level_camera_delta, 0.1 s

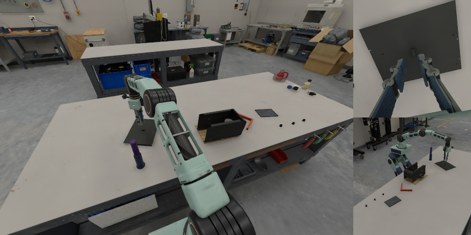R -239 584 657, 0 100 -2, 10 2 99, 29. Base. Camera 691, 0 65 76, 100 0 0

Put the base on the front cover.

R500521502500500500495 B500500500
